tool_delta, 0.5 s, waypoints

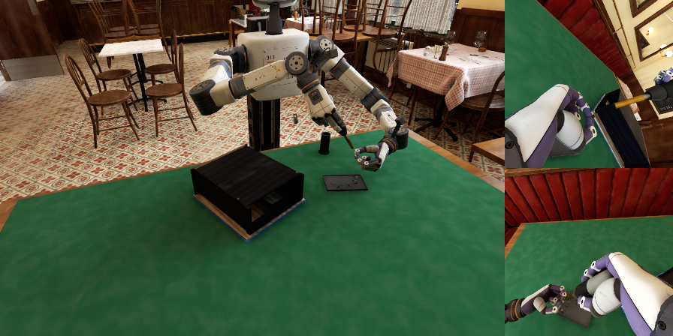R 258 406 860, 59 79 19, 3 22 -98, 25, tips 14 23 124, 24 61 126, 6 65 126, -10 43 56, -22 42 51. L 341 567 901, -100 4 1, -1 -24 97, 0, tips 18 -39 106, 20 -52 108, 7 -45 64, -10 -43 57, -21 -41 52. Base. Camera 1441, -2 55 83, 100 4 0

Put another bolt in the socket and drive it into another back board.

R500499499500500500485t502525492i498491497m499486494r500500500l500500500 L524502501492518500501t501498498i501503498m500500500r500501500l500500500
